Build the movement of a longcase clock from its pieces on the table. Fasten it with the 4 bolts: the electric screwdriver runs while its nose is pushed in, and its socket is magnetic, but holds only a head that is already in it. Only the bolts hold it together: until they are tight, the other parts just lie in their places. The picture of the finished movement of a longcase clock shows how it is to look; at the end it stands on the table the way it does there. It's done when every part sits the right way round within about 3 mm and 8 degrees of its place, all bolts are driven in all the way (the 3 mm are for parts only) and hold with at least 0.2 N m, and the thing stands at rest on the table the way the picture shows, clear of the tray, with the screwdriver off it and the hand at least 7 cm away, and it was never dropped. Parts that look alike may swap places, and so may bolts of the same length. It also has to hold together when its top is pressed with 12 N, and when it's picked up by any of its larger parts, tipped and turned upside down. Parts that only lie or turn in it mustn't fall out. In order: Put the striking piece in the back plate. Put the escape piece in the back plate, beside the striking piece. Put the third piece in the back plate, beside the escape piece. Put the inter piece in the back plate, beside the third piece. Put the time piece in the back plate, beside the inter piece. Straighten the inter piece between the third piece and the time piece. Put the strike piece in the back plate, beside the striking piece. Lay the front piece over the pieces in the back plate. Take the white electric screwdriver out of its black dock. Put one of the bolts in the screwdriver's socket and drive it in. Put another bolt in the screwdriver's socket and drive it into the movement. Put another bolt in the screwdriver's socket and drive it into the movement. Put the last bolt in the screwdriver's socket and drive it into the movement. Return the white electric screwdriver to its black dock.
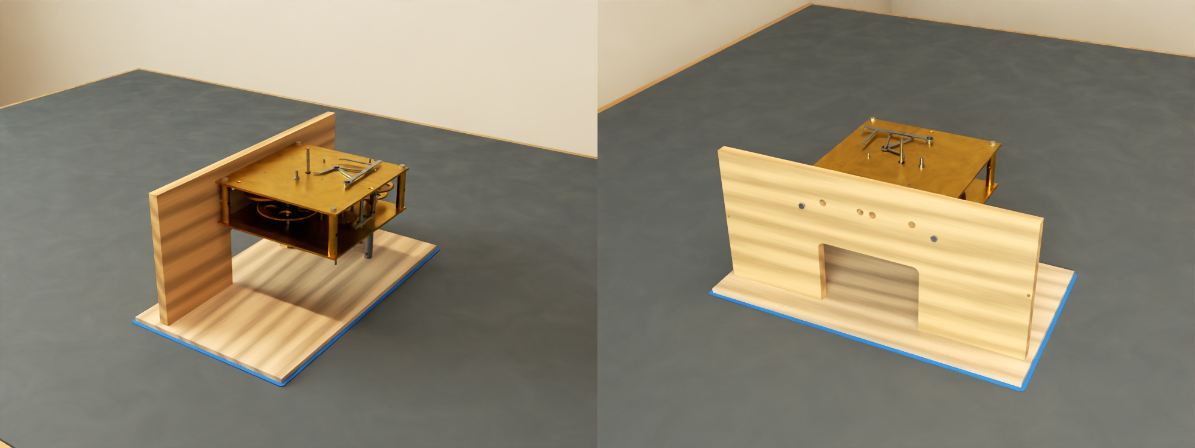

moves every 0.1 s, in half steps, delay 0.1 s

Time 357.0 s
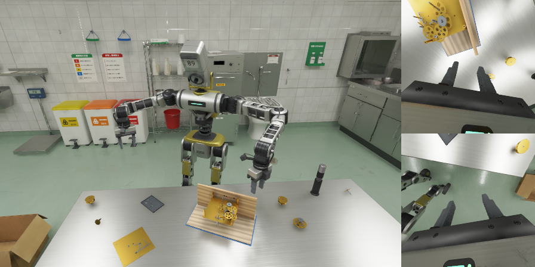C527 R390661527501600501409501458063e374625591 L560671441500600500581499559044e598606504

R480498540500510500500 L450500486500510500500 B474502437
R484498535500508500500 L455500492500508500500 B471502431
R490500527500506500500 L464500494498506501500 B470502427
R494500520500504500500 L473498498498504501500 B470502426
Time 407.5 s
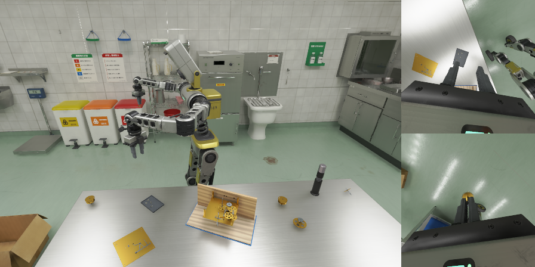C527 R361660718495600504560500580005e434618711 L418658496500600500556499583040e485602469

B431500502
L502500499 B429500501
B428500501
B428500501
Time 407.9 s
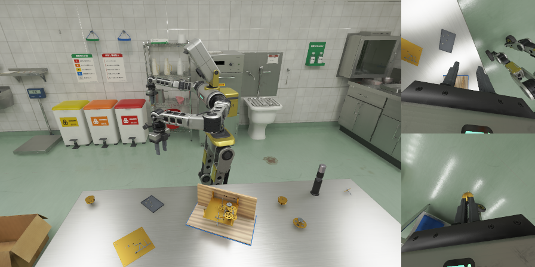C527 R390660726495600504559500580005e463618719 L448658504500600500555499583040e516602478

B428500502
B429499502
B431499501
L498500501 B433500501
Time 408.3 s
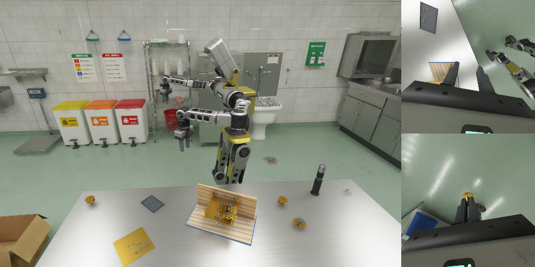C527 R420660734495600504559500581005e494618727 L480658513500600500555500583040e547602487

B435500501
R501498497 B437500501
B440500501
L500500500 B444500501
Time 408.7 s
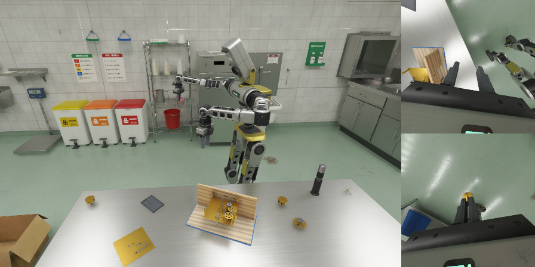C527 R448660742495600504559500581005e522618736 L508658521500600500555500584040e575602495

B448500501
B452500501
B456500501
B461500501
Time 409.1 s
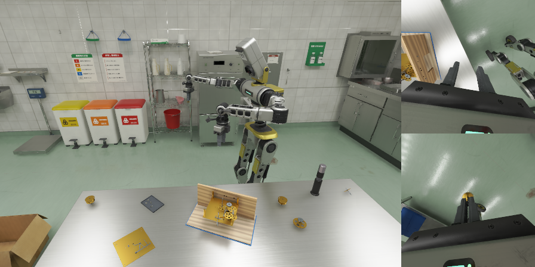C527 R470660748495600504559500581005e544618742 L531658528500600500555500584040e599602502

R498502501 B467500501
B473500501
B478500500
R501500502 L497500502 B483500500
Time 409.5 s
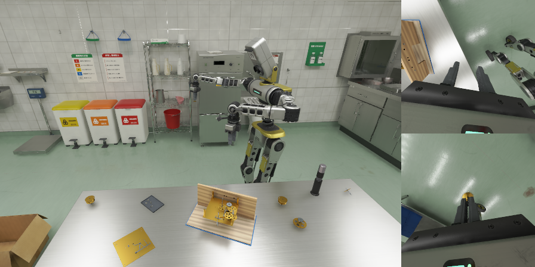C527 R484660753495600504558500581005e558618746 L546658532500600500554500584040e614602506

B489500500
hold
R496502498 L499502498 B500500503
R492502491500498500500 L504502495500498500500 B502500508
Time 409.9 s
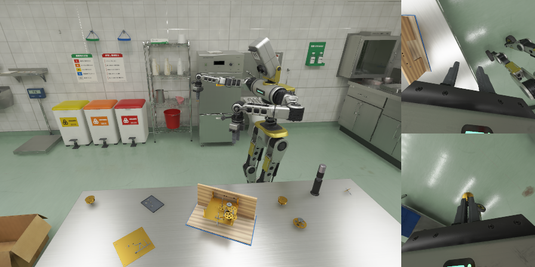C527 R490660755495600504558500581005e563618748 L551658534500600500554500584040e618602508

R488500484 L511500491500496500500 B503500514
R485498479500496500500 L516500488500496500500 B504500519
R480500475500494500500 L517500485500496500500 B504500525
R479500473500494500500 L520500486500494500500 B506500532
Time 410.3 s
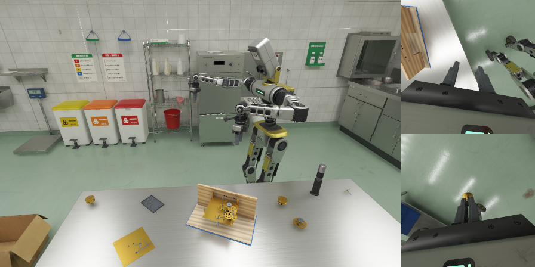C527 R482660745495600503553500585005e555619743 L556658529500600500549500587040e625603507

R481500469500496500500 L522500487500494500500 B507500538
R481500469500496500500e482498483 L521500488500494500500 B508501543
R485500472500494500500 L519500489 B509501548
R487498475500494500500 L520500490500496500500 B511500552
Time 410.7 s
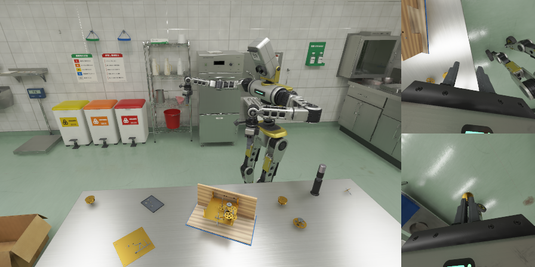C527 R464660720494600502540500592005e537620728 L571658517500600500535500594040e642603505

R487500475500496500500 L519502493500496500500 B512500557
R489500474500496500500 L516500495500496500500 B512501562
R492500472501496502500 L519500493500496500500 B513501566
R494498475501496502500 L520500495500496500500 B514501569
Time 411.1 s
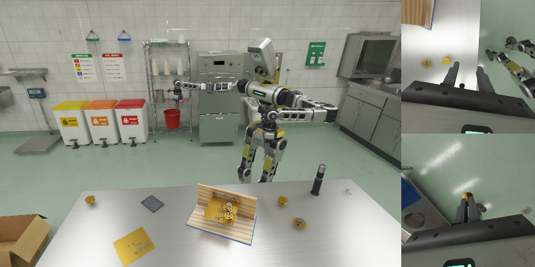C527 R445660681494600501519500598005e515620703 L592658506500600500515500599040e665604508

R494500478500496500500 L515500498500496500500 B514501572
R496500481 L511500498500496500500 B515501575
R500500481500498500500 L513500499 B516501578
R500500484500496500500 L512500500500498500500 B516501580
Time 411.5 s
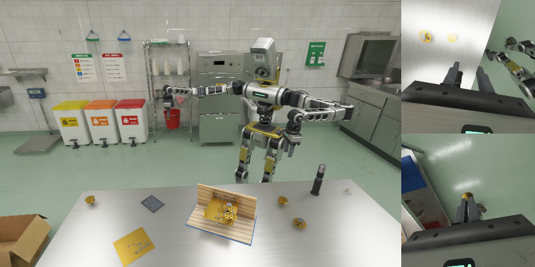C527 R434660631494600500495500600005e497620669 L620658497500600500489500599040e690604518

R501500486 L510500501 B516501582
R503498489 L508500502500498500500 B516501583
R503500493 L505500501 B516502583
R501500497 L503500501 B516502583
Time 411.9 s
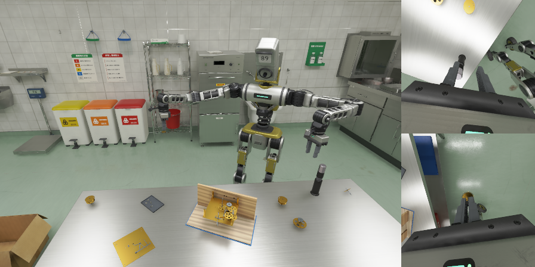C527 R436660575495600498468500595005e486620628 L651658497499600500463500593040e713604535

B517501583
B517501582
R497500502 L497500499 B516501581
R498500504 B515501579
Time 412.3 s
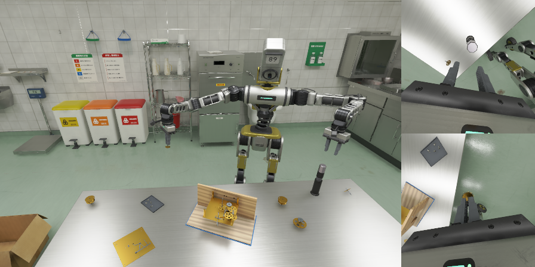C527 R452660524495600497445500583005e487620588 L680658503500600500441500580040e730605556

R497498507498500501500 L496500498 B515501577
R495500510 L495500496502502499500 B515501575
R492500510500502500500 L494500494 B514501572
R492500510 L493500492500502500500 B514501568
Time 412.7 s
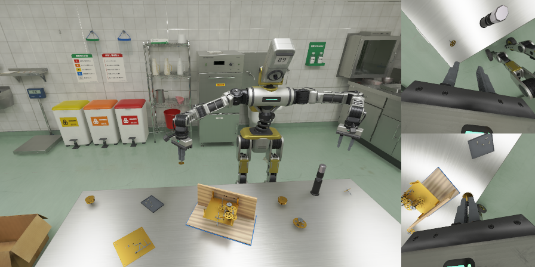C527 R477660482496600495427500568005e496621553 L704658515500600500423500564040e739604578

R489498513500504500500 L492500491 B513501564
R485500514 L491500489500504500500 B512501561
R482500513500504500500 L490500487 B511500557
R480500514 L490500487500504500500 B510500552
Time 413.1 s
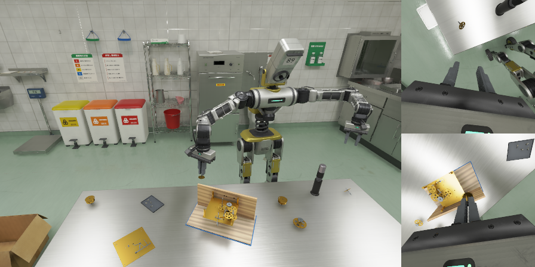C527 R503660454497600495416500554005e508620527 L720658528500600500413500549040e744604596

R477500516500504500500 L489500486500504500500 B509500546
R477500516499504498500 L490500483500504500500 B508501541
R476500514499504498500 L490500483500504500500 B507500536
R474500516500506500500 L491500482500506500500e499490479 B506500530
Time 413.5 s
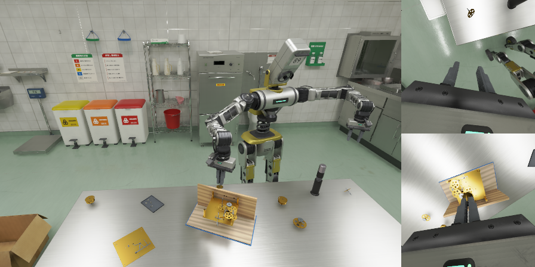C527 R522660438498600494410500543005e518620512 L729658537500600500408500539040e744604607

R470500516500506500500 L488500479499506498500 B505500524
R470500516500504500500 L488498479499504498500 B504500518
R471500518500504500500 L490500480500504500500 B503500512
R471500518500506500500 L491500477500506500500 B501500506
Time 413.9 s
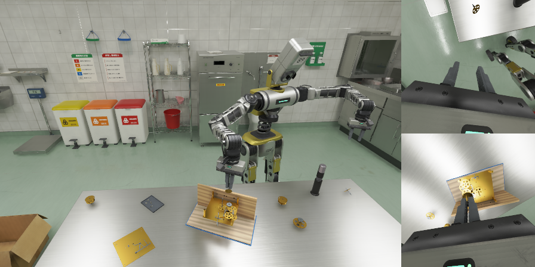C527 R530660433498600494408500540005e521619506 L732658539500600500406500535040e744602611

R472500515500506500500 L489500478500506500500
R475500513500504500500 L490498483500504500500
R485498509 L494500490
R491500505500502500500 L497502495500502500500
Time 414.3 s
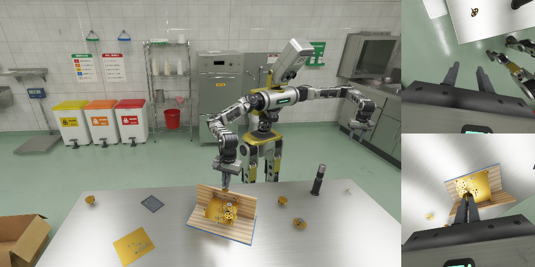C527 R526660435497600494409500542005e518618509 L731658536500600500407500538040e744602607

R497500502 L498500497
hold
L500500500
hold
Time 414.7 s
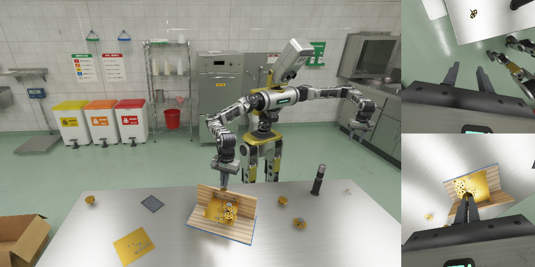C527 R524660436497600494410500543005e517617510 L731658535500600500408500539040e744602606

hold
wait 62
R498508501
R496522500
R493542500500502500500
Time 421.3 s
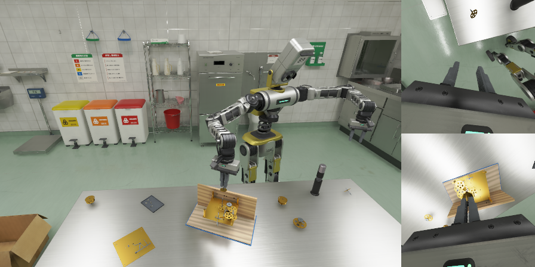C527 R524661436497600494410500543005e517617510 L731658535500600500408500539040e744602606

R492560502
R490566503
R489564502498502501500
R491558501
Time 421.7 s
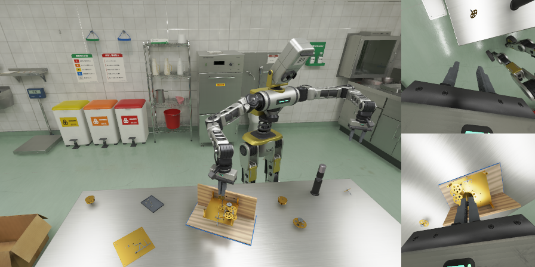C527 R522674436497600494410500544005e516620511 L731658535500600500408500539040e744602606

R494552501
R498550501
R500548500
R500542500
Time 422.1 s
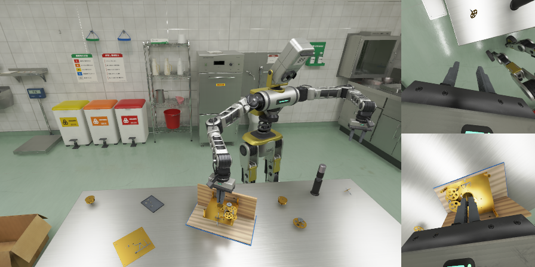C527 R521686436497600494411500545005e517623511 L731658535500600500408500539040e744602606

R500534500
R500522500
hold
R500500500
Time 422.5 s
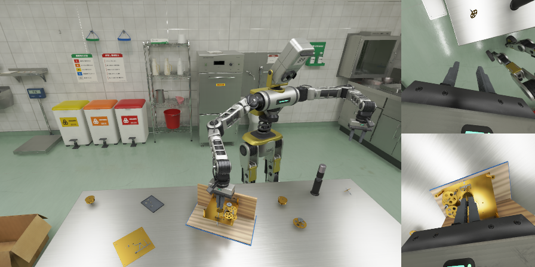C527 R521692436497600494411500545005e518626511 L731658535500600500408500539040e744602606

hold
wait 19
R500508500
R500516500
R501518502
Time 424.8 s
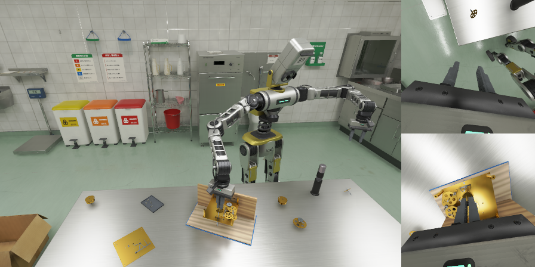C527 R521693436497600494411500545005e519626511 L731658535500600500408500539040e744602606

R501518502
R502518499
R500516500
R500510500
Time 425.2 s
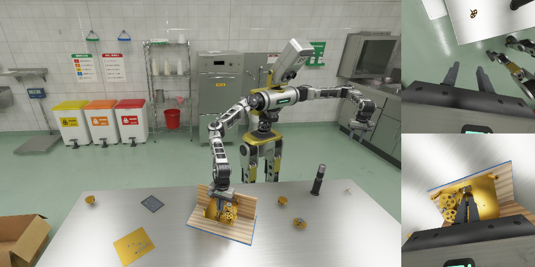C527 R521697436497600494411500545005e520628511 L731658535500600500408500539040e744602606

R500506500
hold
R502502499
R502504499
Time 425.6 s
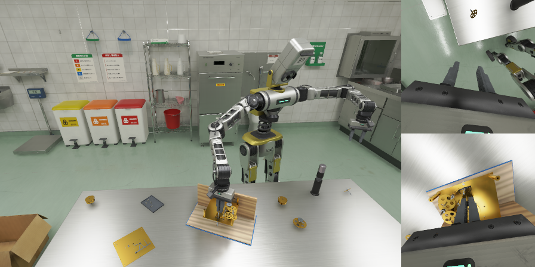C527 R521699436497600494411500545005e520629511 L731658535500600500408500539040e744602606

R500506500
hold
hold
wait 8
R499502498504500500500
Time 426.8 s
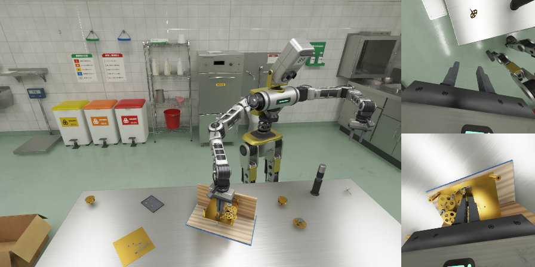C527 R521699436497600494411500545005e520629510 L731658535500600500408500539040e744602606

R501502497508500498500
R501500497508500498500
R501500497508500498500
hold
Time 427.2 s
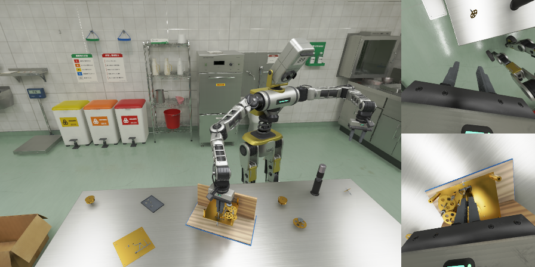C527 R521699436498600499411499545005e523630508 L731658535500600500408500539040e744602606

hold
hold
hold
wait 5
R500500500499500498515
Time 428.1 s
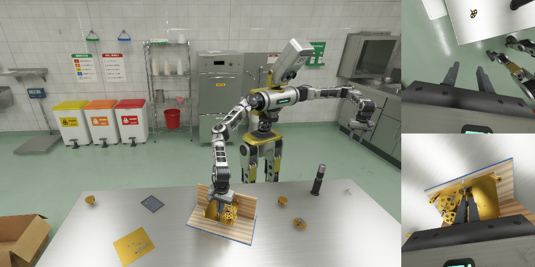C527 R521699436499600501411498545005e525630507 L731658535500600500408500539040e744602606

R499500498499500498508
hold
R500500500
hold
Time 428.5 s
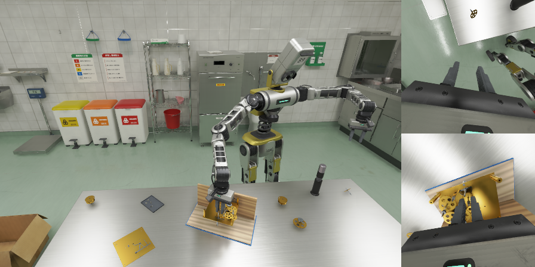C527 R521699436499600500411499545013e525630507 L731658535500600500408500539040e744602606

hold
R500498500
R500490500
R498482501
R500478500
R502472499
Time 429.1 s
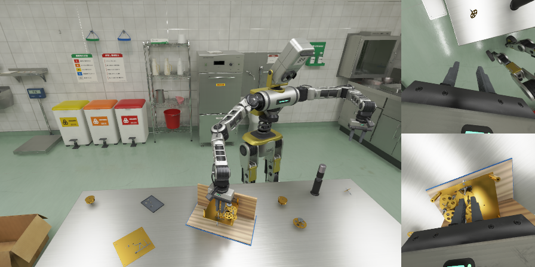C527 R521697436499600500411499545013e524630507 L731658535500600500408500539040e744602606

R500456500
R500446500
R501454502
R498468501
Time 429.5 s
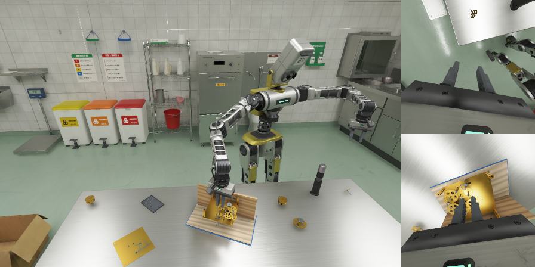C527 R522688436499600500411499545013e522626508 L731658535500600500408500539040e744602606

R500484500
hold
hold
hold
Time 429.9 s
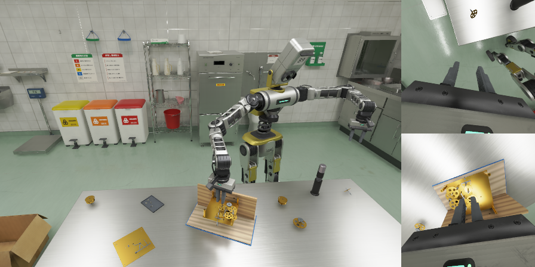C527 R521683436499600500411499545013e521625508 L731658535500600500408500539040e744602606

hold
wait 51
R500490500 L498504497496508498503
R499470498 L494520490490524492500
R500446500500498500500 L488538484487540487494
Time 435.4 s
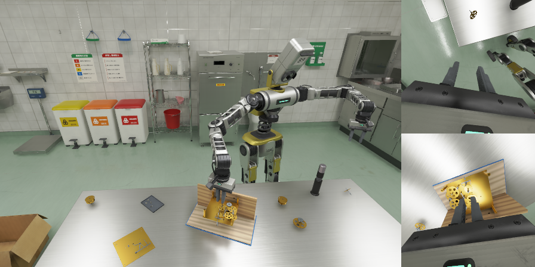C527 R521682436499600500411499545013e521624508 L730659534502600497410503543043e744602606

R503426501 L481552481483552480500
R515418505500490500500 L479558477481558476496
R532418511500478500500 L478558476483560473500
R554434519502464499500e492478502 L478558476486560469497
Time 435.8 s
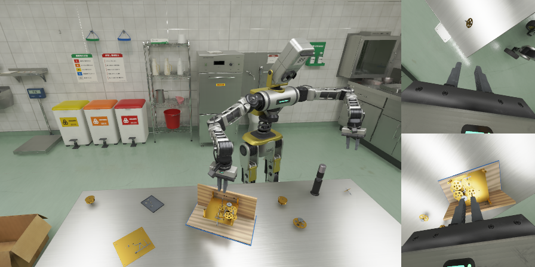C527 R524665437499600500408499539013e519620508 L726671530514597482436522573032e744606607

R573458524502452499500 L478558476487558466500
R583480529502444499500 L480558475488556465497e497520476
R590494532502440499500 L482558474491556461500
R591502534502438499500 L483558473493554457496
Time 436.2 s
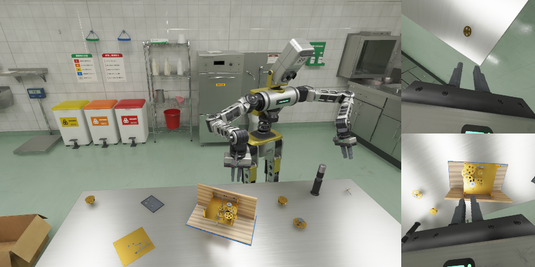C527 R540657442499600500400499502013e518617509 L722684524527590465482541590026e744611602

R590504537502438499500 L482558474495552456500
R588502538502440499500 L483556475496550455497
R588500538501440497500 L483556475499548452500
R588500538501440497500 L481556476499544449497
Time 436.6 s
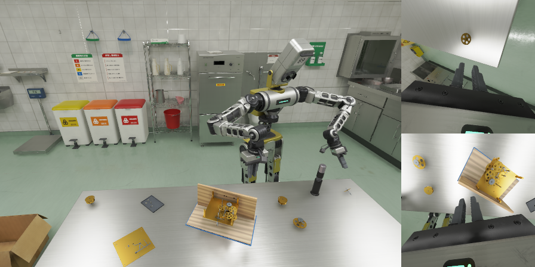C527 R560657451499600500410500456013e519620508 L718697519538577449533540586019e741618593

R587500536502440499500e527510479 L478554478500542446500
R587498536502440499500 L479554477502540445496e462552448
R587500536501440497500e532504476 L483556475503536447500e459566464
R583504536499442498500 L491554473504528456500
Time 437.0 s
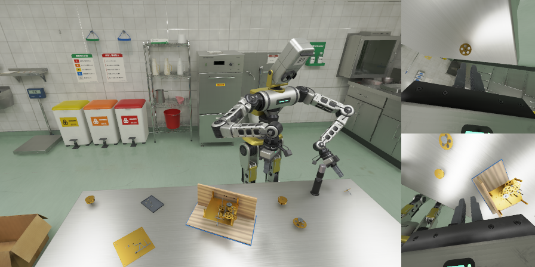C527 R579657459500600501440501420013e525622503 L713710513548560436570517569012e734629581

R579502534500446500500e538500474 L504544467502518468500e468542477
R566500528500456500500 L513530467501510483500e479530492
R545498520502470499500e521492485 L513520476500504493500
R523498512502484499500 L508510486501502497500e494512501
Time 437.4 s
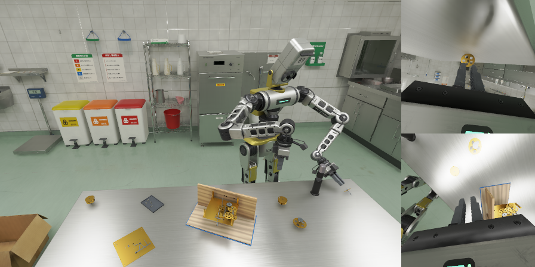C527 R595657466500600500474500404013e533623498 L714718507552550431580500560012e727640576

L501504495
hold
R500500500
hold
hold
